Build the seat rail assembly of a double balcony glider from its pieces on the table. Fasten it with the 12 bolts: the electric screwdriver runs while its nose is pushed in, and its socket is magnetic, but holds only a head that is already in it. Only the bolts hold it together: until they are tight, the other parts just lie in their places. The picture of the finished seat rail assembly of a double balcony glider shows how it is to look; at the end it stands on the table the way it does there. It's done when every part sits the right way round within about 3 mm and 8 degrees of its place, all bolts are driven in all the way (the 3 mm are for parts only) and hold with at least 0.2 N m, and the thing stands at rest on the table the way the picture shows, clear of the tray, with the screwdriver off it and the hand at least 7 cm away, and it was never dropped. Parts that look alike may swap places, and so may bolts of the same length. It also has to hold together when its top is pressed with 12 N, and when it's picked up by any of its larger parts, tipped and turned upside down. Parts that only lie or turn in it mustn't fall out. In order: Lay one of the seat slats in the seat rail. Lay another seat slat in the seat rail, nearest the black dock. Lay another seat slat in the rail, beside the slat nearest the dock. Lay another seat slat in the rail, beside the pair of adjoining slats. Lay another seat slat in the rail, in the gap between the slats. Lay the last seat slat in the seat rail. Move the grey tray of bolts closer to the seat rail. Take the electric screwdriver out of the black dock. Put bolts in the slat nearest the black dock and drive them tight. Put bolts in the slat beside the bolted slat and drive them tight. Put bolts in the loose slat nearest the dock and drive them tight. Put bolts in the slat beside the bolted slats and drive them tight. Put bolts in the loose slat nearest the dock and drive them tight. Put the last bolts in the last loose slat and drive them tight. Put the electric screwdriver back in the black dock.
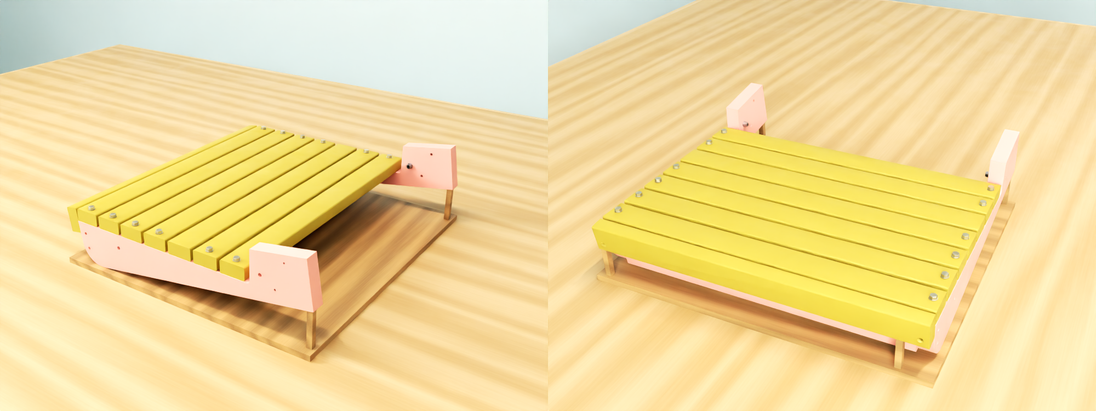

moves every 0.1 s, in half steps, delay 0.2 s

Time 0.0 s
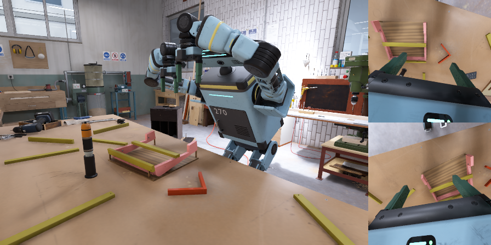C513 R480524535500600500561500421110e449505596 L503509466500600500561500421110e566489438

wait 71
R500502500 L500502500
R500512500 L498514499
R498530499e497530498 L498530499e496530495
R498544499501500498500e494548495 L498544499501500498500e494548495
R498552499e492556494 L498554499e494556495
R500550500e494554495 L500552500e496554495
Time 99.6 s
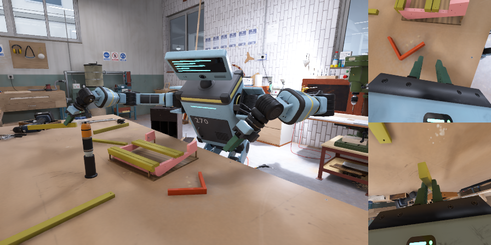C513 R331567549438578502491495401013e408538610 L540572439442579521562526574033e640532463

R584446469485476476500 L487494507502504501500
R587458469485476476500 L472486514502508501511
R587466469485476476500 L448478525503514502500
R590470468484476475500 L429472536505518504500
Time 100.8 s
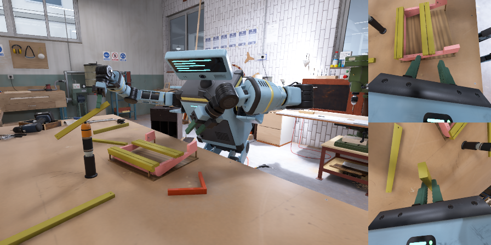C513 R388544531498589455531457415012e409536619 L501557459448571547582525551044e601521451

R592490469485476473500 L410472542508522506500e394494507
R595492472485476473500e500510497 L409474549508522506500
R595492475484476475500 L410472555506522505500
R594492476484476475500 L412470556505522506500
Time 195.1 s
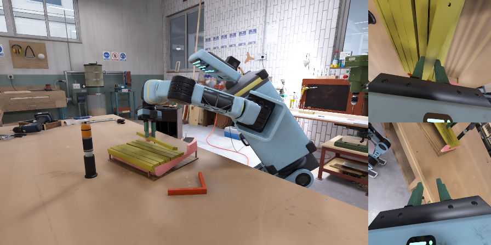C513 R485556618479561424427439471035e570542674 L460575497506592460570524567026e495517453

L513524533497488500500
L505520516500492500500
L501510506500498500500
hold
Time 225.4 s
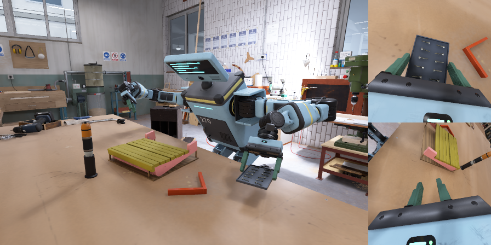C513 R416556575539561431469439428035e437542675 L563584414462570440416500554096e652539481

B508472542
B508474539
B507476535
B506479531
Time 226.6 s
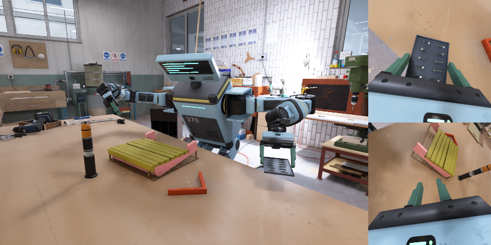C513 R404556553555561443487439422035e400542654 L585584431477570433405500532096e656539518

hold
hold
hold
hold
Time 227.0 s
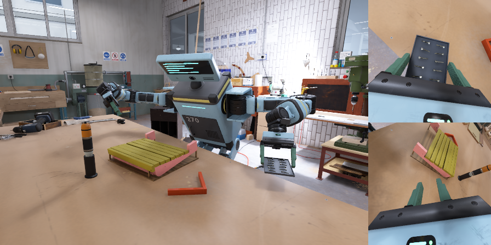C513 R404556553554561443487439422035e400542654 L585584431477570433405500532096e656539518

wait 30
L494492501
L482488501500496500500
L464484500499492502500
L445486503499488502500
L431490505500486500500
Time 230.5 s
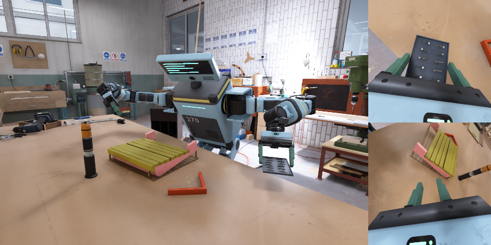C513 R404556553554561443487439422035e400542654 L581583431479570432404500529096e654540514

L423496502500486500500
L424510500499486502500
L433528499499486502500
L447542500500490500500
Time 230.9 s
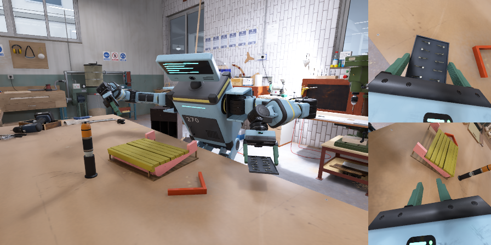C513 R404556553554561443487439422035e400542654 L565583431487570430402500518096e644543498

L464546500500494500500
L483540499
L493528502
L498518503
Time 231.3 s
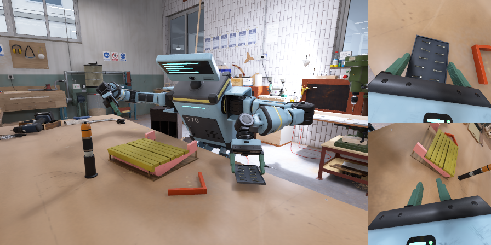C513 R404556553554561443487439422035e400542654 L557594430490570430401499513096e636546489

hold
hold
L500494503
hold
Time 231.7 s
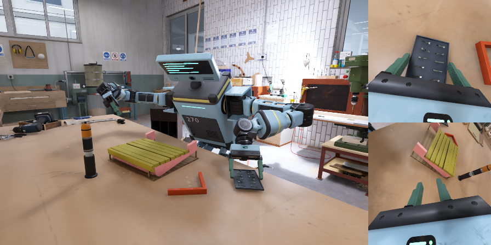C513 R404556553554561443487439422035e400542654 L556597430490571430401499513096e635547488

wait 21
L500496503498498499500
L498504503
L494508505
L496506505
L499502504
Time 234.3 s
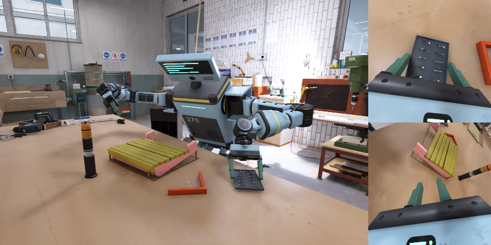C513 R404556553554561443487439422035e400542654 L556598430491571430401500512096e634548488

hold
hold
hold
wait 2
L500502500500500500514
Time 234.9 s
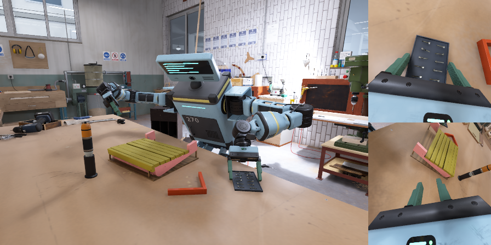C513 R404556553554561443487439422035e400542654 L556599431491570429401500512096e634548488

hold
hold
L502502501
hold
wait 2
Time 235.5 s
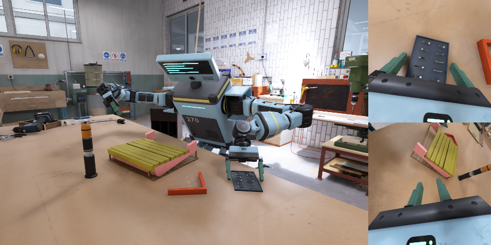C513 R404556553554561443487438422035e400542654 L556599431491570429401500512110e634548488

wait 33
L500500500
R500500490500504497500 L500488500
R503502477502510494500 L500472500
R503506460502518491500 L500452500
R503510447503526487532 L500438497
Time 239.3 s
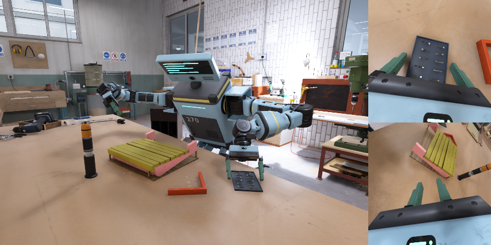C513 R404556551554560441483439422035e400542653 L556596431491570429401500512110e635547488

R503510437504530485500 L506428495
R504510432502532484500 L514424491
R505510431502532484500 L520432487
R505512431502534484500 L522444484
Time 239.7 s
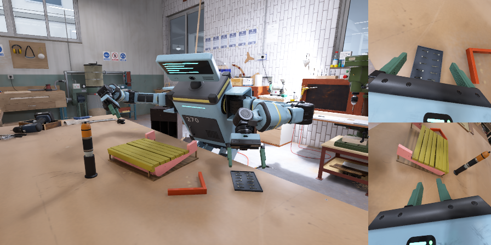C513 R405558538547556432461444427040e398543648 L557581430491570429401500512110e636545489

R506512429502534484500 L519462485
R505512431502532484500 L516478489
R505512431502532484500e493490460 L509488494
R502512431502534484500
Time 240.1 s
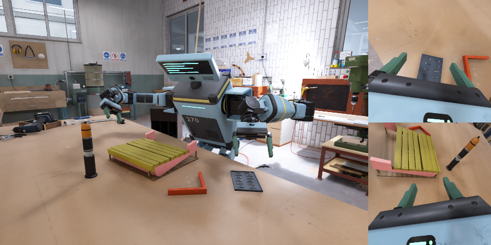C513 R406560522536553423438452438067e396543640 L562572427491570429401500512110e638543491

R502512431502534484500
R501514430503532482500
R499514429502532484500
R499514429504534485500
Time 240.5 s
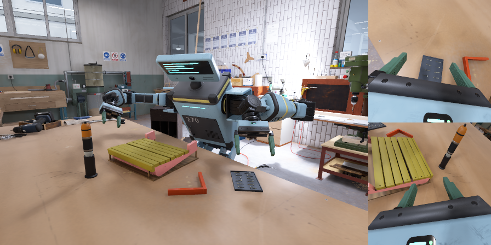C513 R407563507523551417419463455067e395541630 L562572427491570429401500512110e638543491

R501512430504534485500
R502512428502532484500
R502512428503534482500e513482427
R499512429503534482500 Le500496500
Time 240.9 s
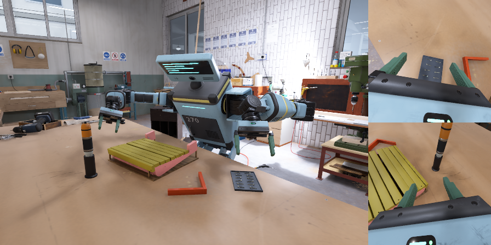C513 R408566491509551414407474475067e396537615 L562572427491570429401500512110e638543491

R499512429502534484500e520496422
R500520427505534484500
R498508423502534484500
R497518425505534484500
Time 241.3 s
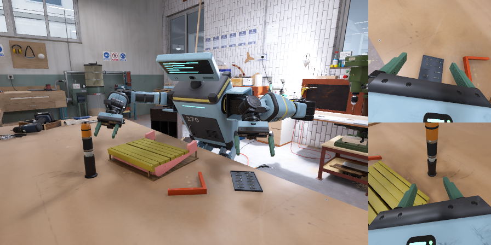C513 R408569476494553415401487499067e401536599 L562572427491570429401500512110e638542492

R494516425504530485500
R495512428503528487500
R495508441502520491500
R496504456501510496500
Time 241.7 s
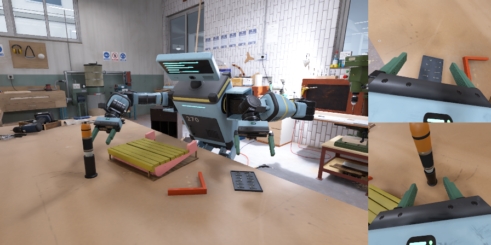C513 R408572459482556419402499521067e410539580 L562572427491570429401500512110e638542491

R494502478501506498500
R496500492
hold
hold
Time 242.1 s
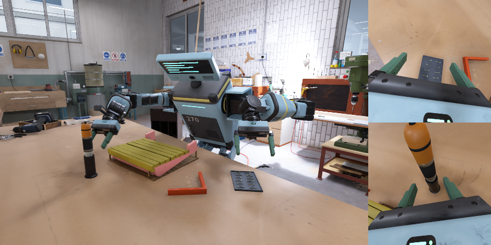C513 R407572453479557421403501526067e415539574 L562572427491570429401500512110e638542491

hold
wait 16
R498500493
R491500478
R488500466
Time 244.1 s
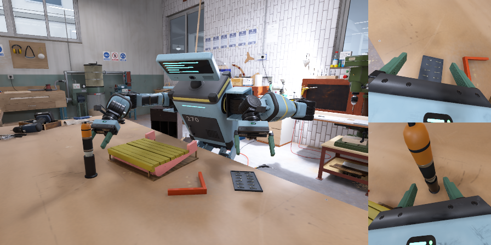C513 R407572453479557421403500526067e415539573 L562572427491570429401500512110e639542492

R486500462
R490498467
R493500477499500502500
R495500486
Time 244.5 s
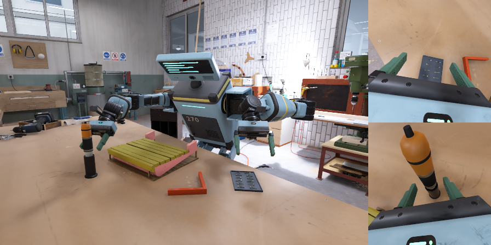C513 R404572446479558421403501526067e422541566 L562572427491570429401500512110e638542492

R498500493
hold
hold
R499500502500500500460
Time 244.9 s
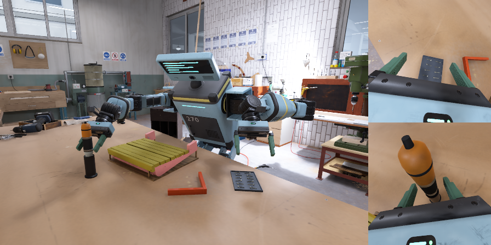C513 R404572443479557421403500526067e425541563 L562572427491570429401500512110e638542492

R499500502500500500460
R500500500500500500460
R500500500500500500460
R500500500500500500465
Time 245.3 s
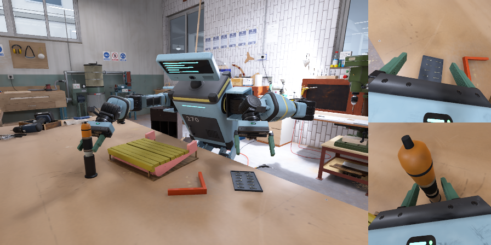C513 R403572443479557421403500526041e424541564 L562572427491570429401500512110e639542492

hold
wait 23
L500498500500496500500
L501498498498490499500
L501496498498482499500
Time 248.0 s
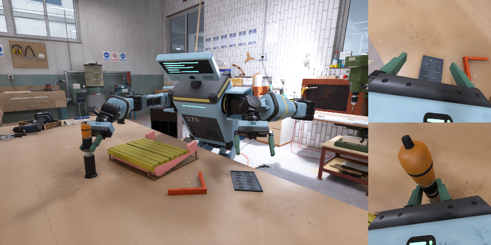C513 R404572443479557421403500526035e424541564 L562572427492570429401500511110e638542491

L500496500498474499500
L500498503497468498500
L500498503497464498500
L500498503497464498500e457500467
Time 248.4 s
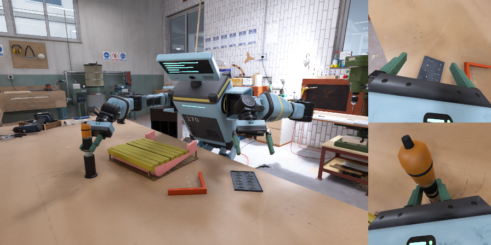C513 R404572443479557421403500526035e424541564 L562571427506569428400501493110e633544486

L500498503497464498500
L502500504497464498500
L501504506498464496500
L499502504498468496500e457496474
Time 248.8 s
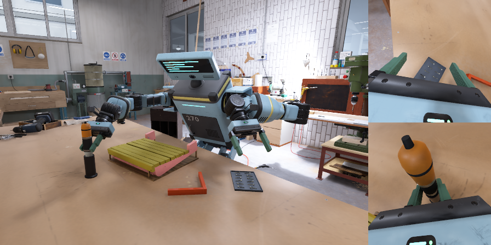C513 R404572443479557421403500526035e425541563 L562571428526567431406502466110e623544479

L499504504498472499500e463478479
Re498498499 L499502504498474499460e469458484
L498502506498470499460e464438488
Re501494498 L500504507497466498460e456430489
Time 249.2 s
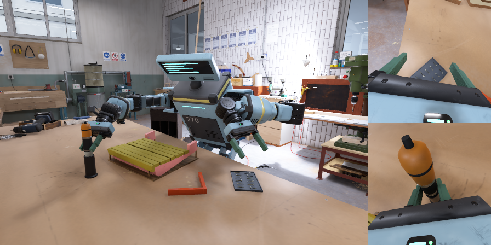C513 R404572443479557421403500526035e424542564 L562571429542566438416503446110e615540475

L501510508497464498460e453438489
R500502500 L502512507498464496460e450452492
L500512507497464498460e450460492
L501518508497464498461e450472492
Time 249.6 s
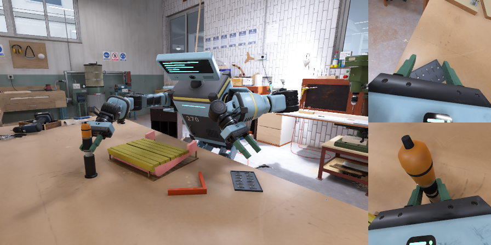C513 R404572443479557421403500526035e424541564 L562573430558563449433502426052e605527472

L497516508497464498500e449476494
L497526510500464497500e450488492
L497532510498464499500
L496540509497466498500e455508490
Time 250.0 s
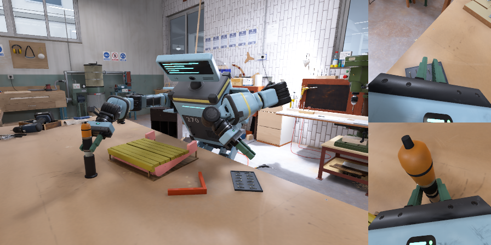C513 R404572443479557421403500526035e424541564 L562577432572561466456502410013e594522471

L497556510498468499500
L496562509498474499500
L501558506498484499500
L502544501500492500500
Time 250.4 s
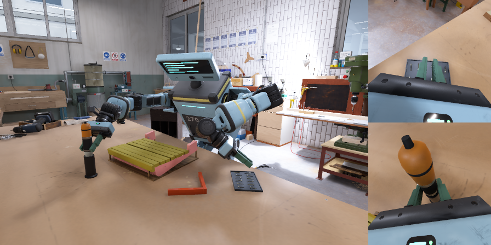C513 R404572443479557421403500526035e424541563 L561588434579560483479500402013e585527468

L502526501
L500510500
hold
hold
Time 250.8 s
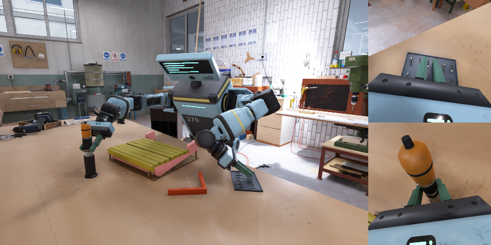C513 R404572443479557421403500526035e424541564 L561594434579559486482500402013e583530468

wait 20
L500502500
L499508502499500502500
L499512502
L499512502
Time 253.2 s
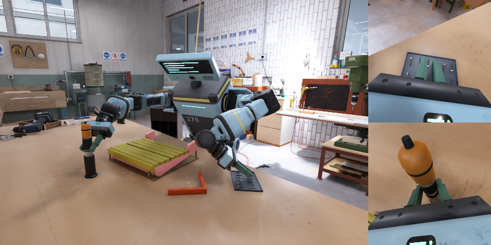C513 R404572443479557421403500526035e424541564 L561595434579560486482500402013e583531467

L497510500
L497508500
L497508500
L498508499
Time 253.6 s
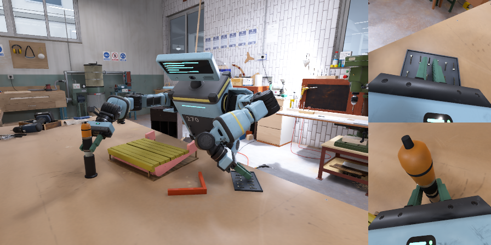C513 R404572443479557421403500526035e424541564 L561597435579560485482500402013e583532467

L498506499
L500500500
hold
R500500500
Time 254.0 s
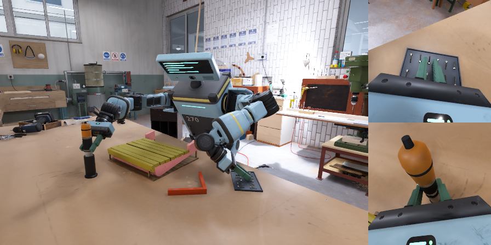C513 R404572443479557421403500526035e425541563 L560598435579560485482500402013e582532467

hold
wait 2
L500500500500500500487
hold
L501500498
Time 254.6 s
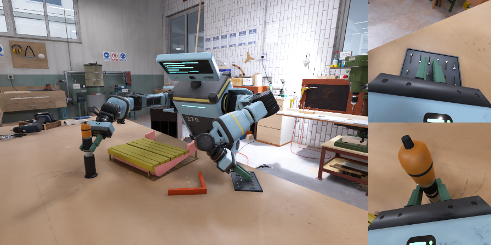C513 R404572443479557421403500526035e424541564 L560598434579560485482500402006e583532467

hold
hold
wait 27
R500492500 L499494502
R500476500 L496476502499500502500
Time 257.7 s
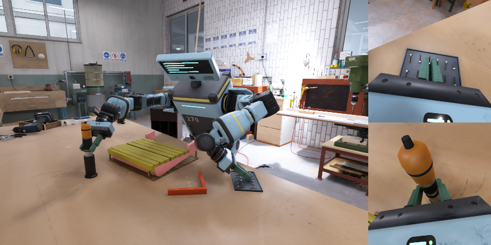C513 R404572443479557421403500526035e424541564 L561598434579560485482500402006e583532467

R497448500 L486458505499500504500
R498418503 L467442513503500510500
R498404503 L443438522503500515500
R502410501 L421448530503500522500e471460508
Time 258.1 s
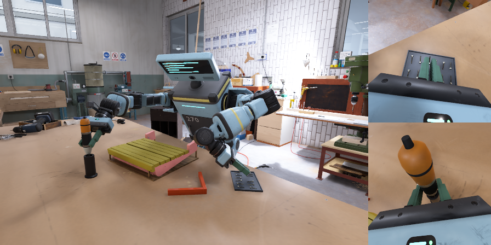C513 R403563443479557421403500526035e425536563 L557590435576563486482499402006e583528468

R505428504 L408462538505498526500e459454511
R507448510500498500500 L402468543505498529500
R505464526500492500500 L400472542505500529500
R507484550500486500500 L405476538504500528500
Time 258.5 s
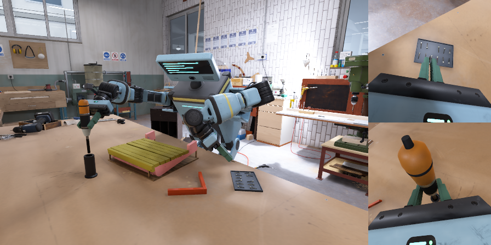C513 R404547445480557421403500525035e426529563 L538580443563577488483499402006e576520470

R510494573497482500500 L406478534504498528500
R513498591498476499500 L402480536505500529500e458488508
R519498600501472498500 L399484536505500529500
R521498607500470500500 L394488537504500531500
